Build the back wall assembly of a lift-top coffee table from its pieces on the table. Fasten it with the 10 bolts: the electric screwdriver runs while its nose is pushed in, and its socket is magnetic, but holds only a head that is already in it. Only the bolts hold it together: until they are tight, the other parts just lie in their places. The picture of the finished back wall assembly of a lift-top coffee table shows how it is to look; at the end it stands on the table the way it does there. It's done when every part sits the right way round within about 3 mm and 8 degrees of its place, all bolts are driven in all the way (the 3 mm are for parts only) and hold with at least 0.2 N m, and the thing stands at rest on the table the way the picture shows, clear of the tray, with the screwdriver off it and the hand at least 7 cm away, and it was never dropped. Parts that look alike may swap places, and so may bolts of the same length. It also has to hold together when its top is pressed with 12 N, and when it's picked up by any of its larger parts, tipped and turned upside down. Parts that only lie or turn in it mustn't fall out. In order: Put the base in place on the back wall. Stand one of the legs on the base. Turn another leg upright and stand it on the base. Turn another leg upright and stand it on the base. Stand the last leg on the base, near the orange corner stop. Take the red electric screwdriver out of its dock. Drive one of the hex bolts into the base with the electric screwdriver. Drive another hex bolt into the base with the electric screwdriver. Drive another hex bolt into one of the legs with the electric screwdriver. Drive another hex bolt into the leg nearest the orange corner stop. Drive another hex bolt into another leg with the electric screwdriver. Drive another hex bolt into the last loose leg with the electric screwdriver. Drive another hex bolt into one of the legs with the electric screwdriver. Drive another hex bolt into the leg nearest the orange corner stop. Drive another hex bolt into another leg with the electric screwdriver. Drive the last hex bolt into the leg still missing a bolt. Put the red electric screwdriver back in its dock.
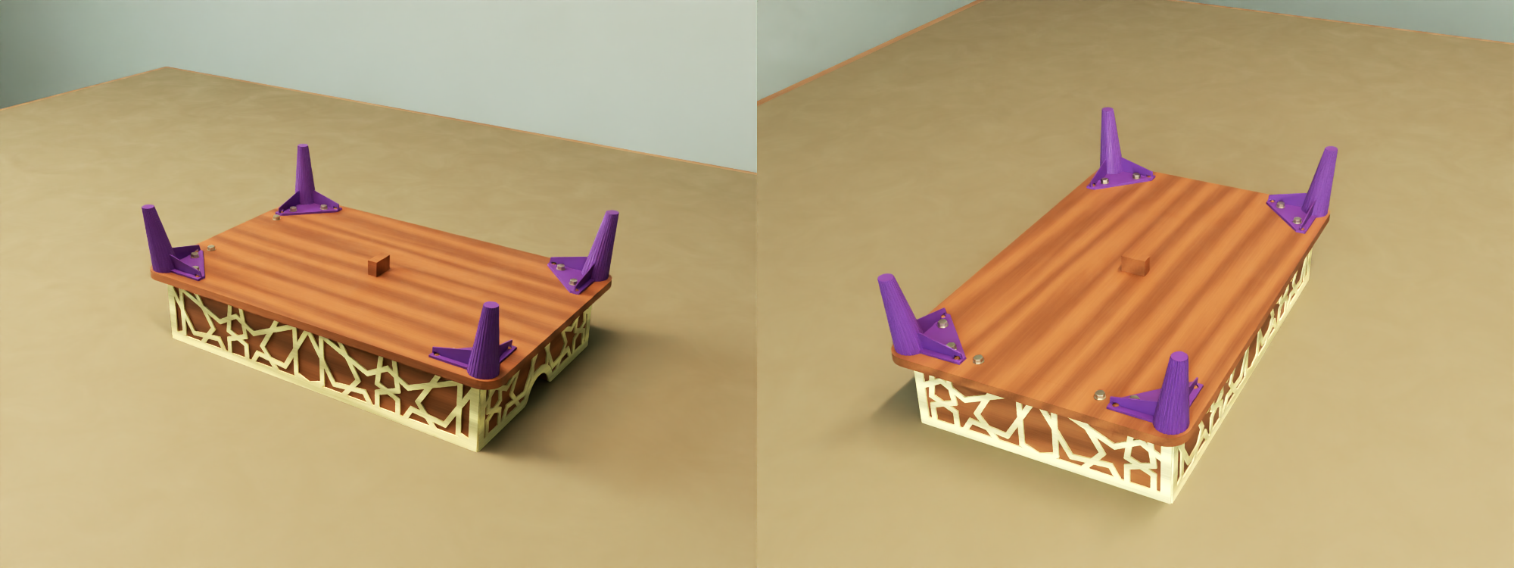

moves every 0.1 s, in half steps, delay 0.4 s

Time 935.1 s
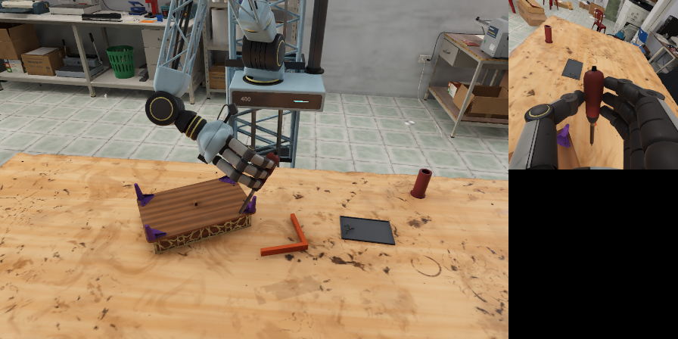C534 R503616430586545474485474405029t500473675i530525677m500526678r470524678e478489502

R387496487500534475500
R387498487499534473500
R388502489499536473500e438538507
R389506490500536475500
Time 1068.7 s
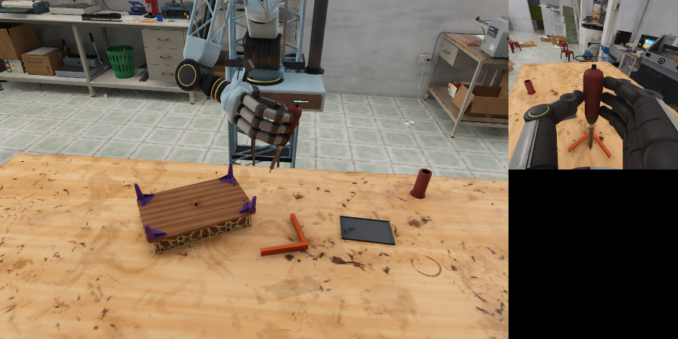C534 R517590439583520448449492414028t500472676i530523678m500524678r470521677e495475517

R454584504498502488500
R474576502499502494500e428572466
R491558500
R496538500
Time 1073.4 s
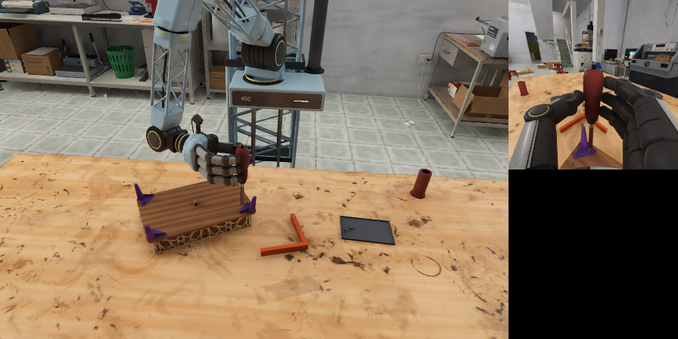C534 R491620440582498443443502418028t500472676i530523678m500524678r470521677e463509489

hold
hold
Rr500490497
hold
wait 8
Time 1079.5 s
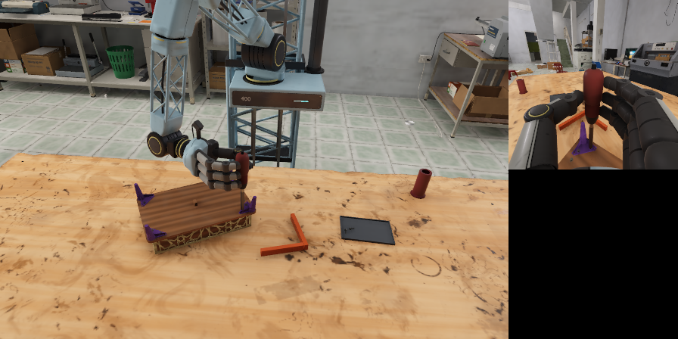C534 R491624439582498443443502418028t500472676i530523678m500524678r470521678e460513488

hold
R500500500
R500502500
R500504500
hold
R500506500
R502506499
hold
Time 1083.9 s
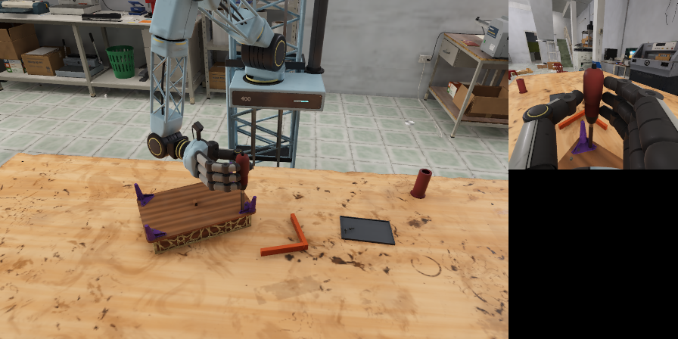C534 R491625439582498443443502418032t500470676i530525678m500525679r470523678e460513488

Rt500499500
Rt500501500
hold
hold
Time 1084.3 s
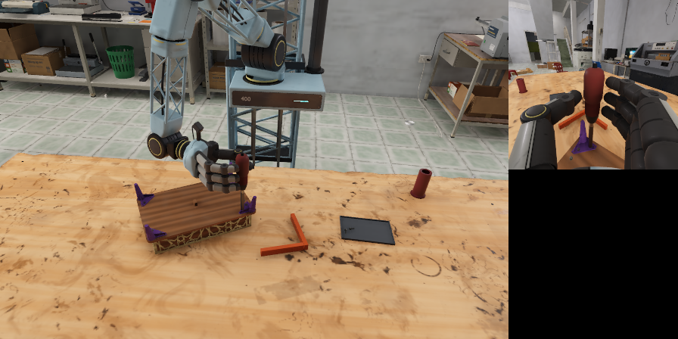C534 R491625439582498443443502418041t500466676i530530678m500530679r470528678e460513488

hold
hold
hold
hold
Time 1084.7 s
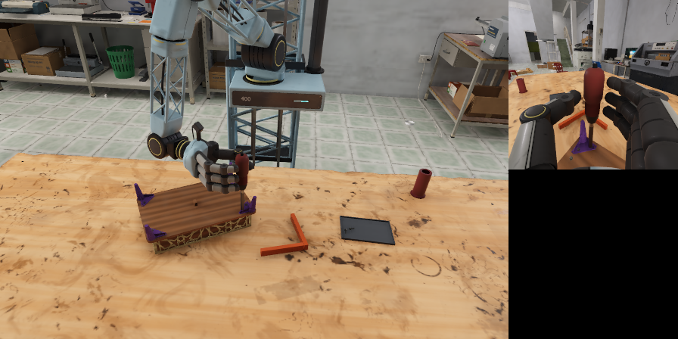C534 R491625439582498443443502418042t500466676i530531678m500531679r470530678e460513488

hold
hold
hold
hold
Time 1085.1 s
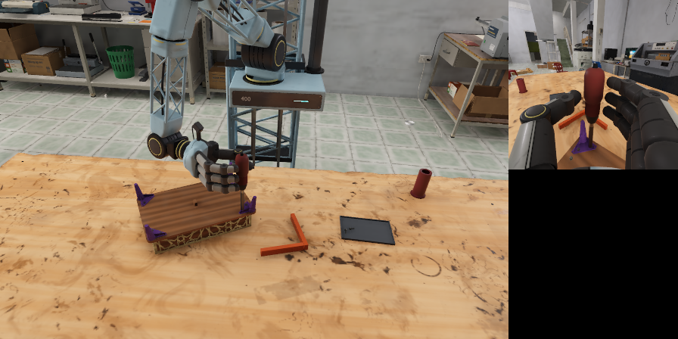C534 R491625439582498443443502418042t500466676i530531678m500531679r470530678e460513488

hold
hold
hold
R499500498500498500500
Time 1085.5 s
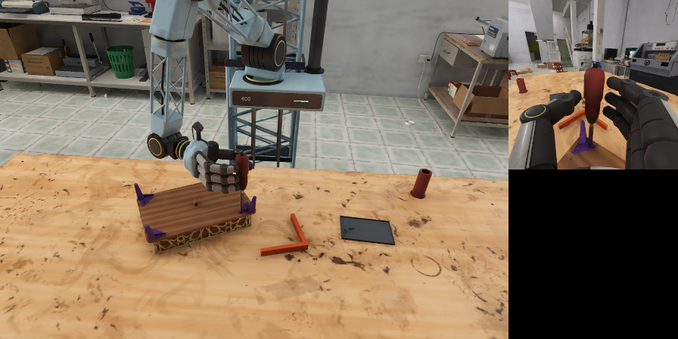C534 R491625439582498443443502418042t500466676i530531678m500531679r470530678e460513488

R501500497500494500500
R501500497502492499500
R501498497502492499500
R502498499500494500500
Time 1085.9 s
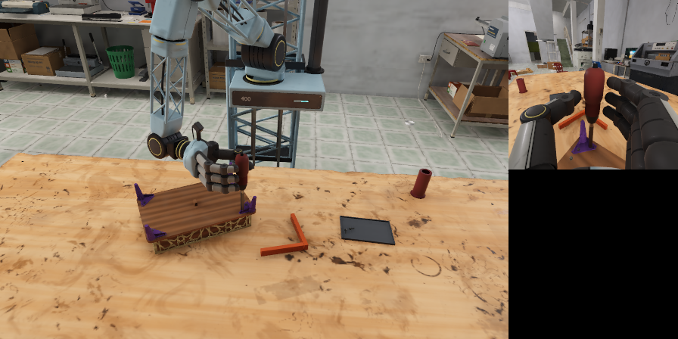C534 R491625439582498443443502418042t500466676i530531678m500531679r470530678e460513488

hold
hold
Ri500499500m500498500
Rt500504500i500495500m500494500r500497501
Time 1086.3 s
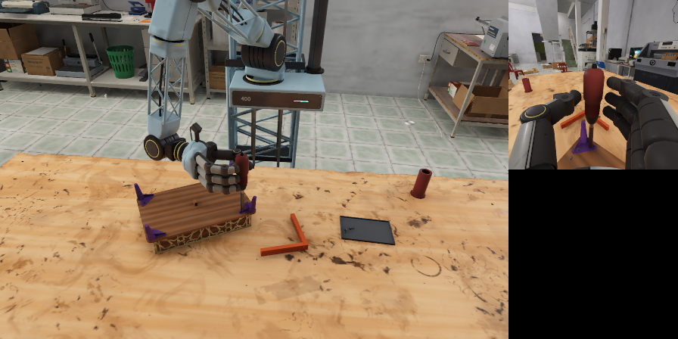C534 R492625439585498447448502415042t500466676i530531678m500531679r470530678e460514487

Rt500508500i500492500m500491500r500493501
Rt500511500i500489499m500493499r500490500
Rt500510500i500494500m500493499r500494500
Rt500499499i500499499m500499499r500494499
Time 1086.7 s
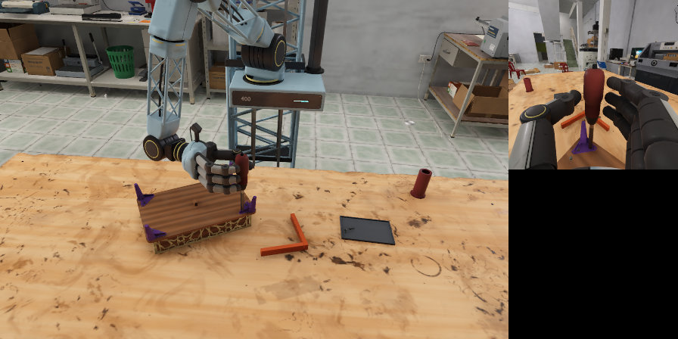C534 R492625439585498448448502415041t500466676i530531678m500531679r470530678e460514487

Rt500507497i500495498m500495498r500497499
Rt500516494i500491497m500491497r500493498
Rt500525491i500488496m500487496r500490496
Ri500487496
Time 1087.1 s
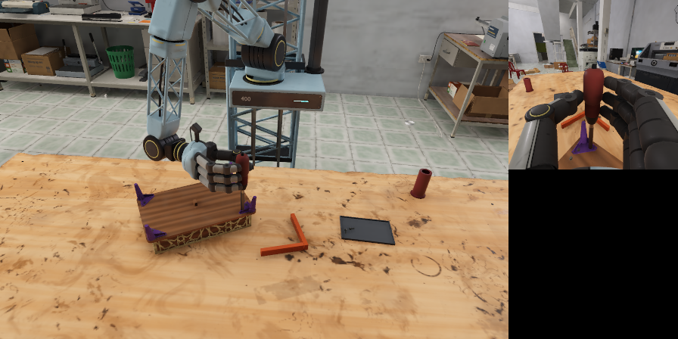C534 R492625439585498448448502415031t500471677i530526679m500526679r470523679e460514487

Rm500487496r500489496
hold
hold
hold
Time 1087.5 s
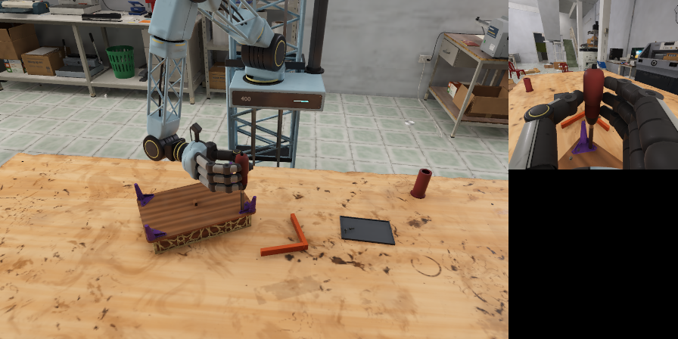C534 R492625439585498448448502415029t500472676i530525678m500525678r470522678e460514487

hold
hold
hold
hold
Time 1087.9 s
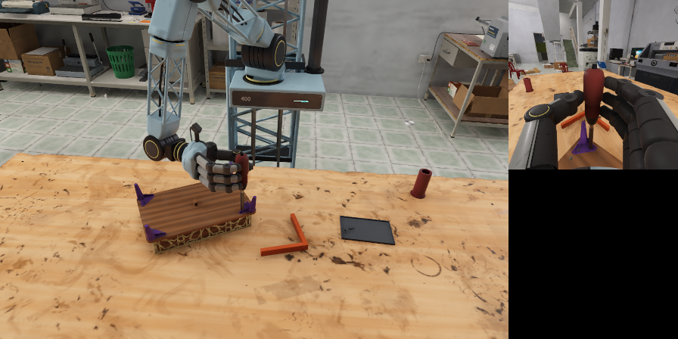C534 R492625439585498448448502415029t500472676i530525678m500525678r470522678e460514487

hold
hold
hold
hold
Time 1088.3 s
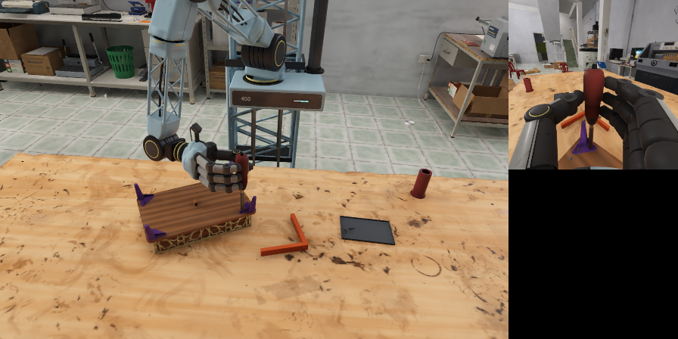C534 R492625439585498448448502415029t500472676i530525678m500525678r470522678e460514487

hold
hold
R500502500
hold
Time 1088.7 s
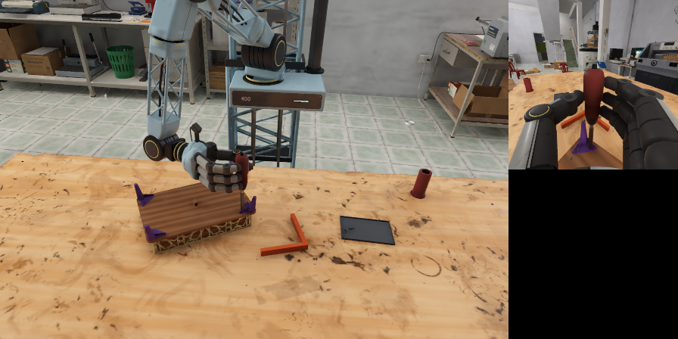C534 R492625439585498448448502415029t500472676i530525678m500525678r470522678e460514487

R500504500
R500506500
hold
hold
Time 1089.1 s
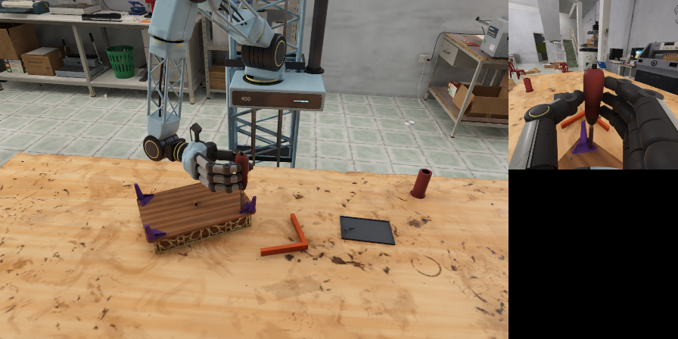C534 R492625439585498448448502415029t500472676i530525678m500525678r470522678e460514487

R498504501
hold
R500504500
hold
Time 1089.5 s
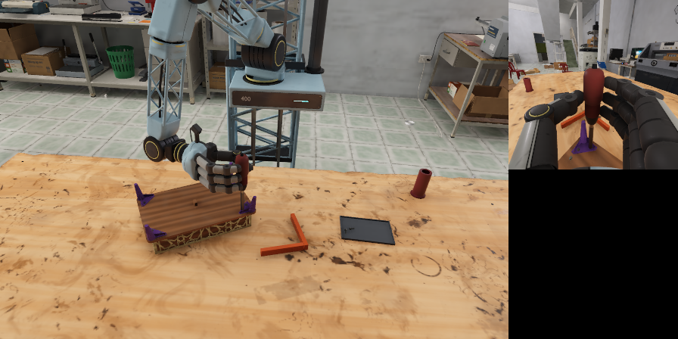C534 R492625438585498448448502415029t500472676i530525678m500525678r470522678e460515487

R500504500
hold
R500504500
R500504500
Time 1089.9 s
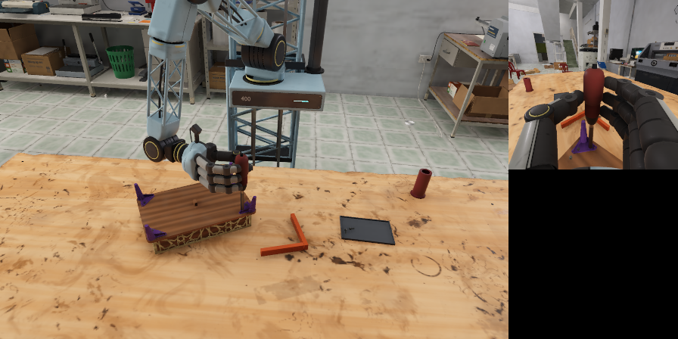C534 R492625439585498448448502415029t500472676i530525678m500525678r470522678e459515487

hold
R500506500
hold
hold
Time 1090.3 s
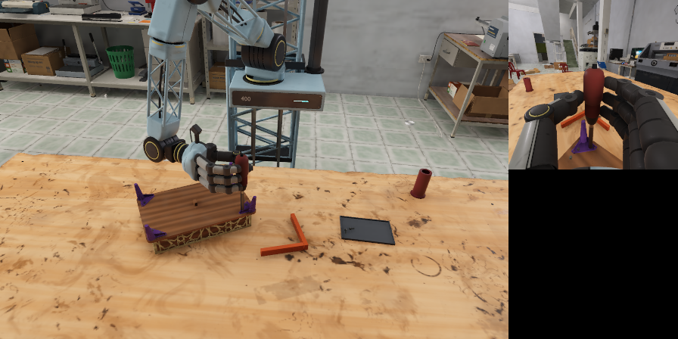C534 R492625438585498448448502415029t500472676i530525678m500525678r470522678e459515486

hold
hold
hold
R498504501
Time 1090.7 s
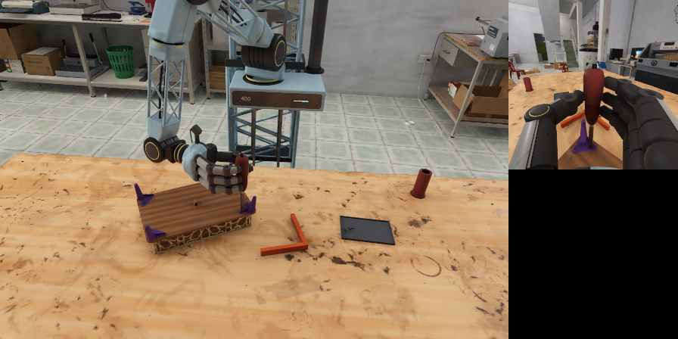C534 R492626438585498448448502415029t500472676i530525678m500525678r470522678e459515486

hold
R500504500
Ri500486495
Rt500521493i500485495m500485496
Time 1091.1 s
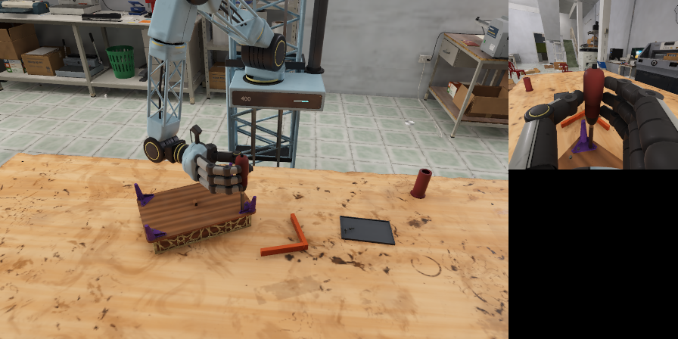C534 R492626438585498448448502415029t500472676i530525678m500525678r470522678e459515486

Rt500521492m500486496
R500506500
Rt500522492
hold
